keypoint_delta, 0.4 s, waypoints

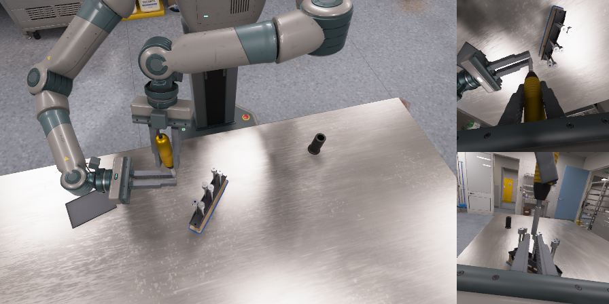R -141 742 335, 99 9 8, 8 0 -100, 14. L -134 619 326, -3 91 -41, 100 0 -9, 33. Camera 922, 2 87 50, 100 -3 0

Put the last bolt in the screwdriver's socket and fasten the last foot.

R484486501500506499500505499 L508485503468500503533499497
